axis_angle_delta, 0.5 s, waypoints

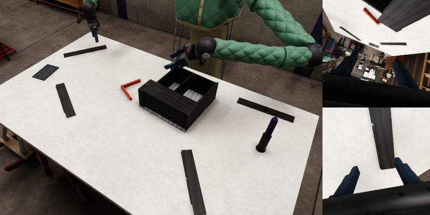R 456 -604 865, 1 2 -100, -53 -85 -2, 75. L 658 124 1058, 10 -81 -58, 97 22 -13, 74. Base. Camera 1524 628 1758, -59 -38 -71, -54 84 0

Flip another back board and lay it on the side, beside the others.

right position: -0.9 -2.8 -4.2; rotation: -0.09 -0.07 -0.99 3.4
left position: -1.3 0.1 5.6; rotation: -0.91 0.41 0.03 22.0; gripper: 7.9
base: 0.0 0.0 0.0
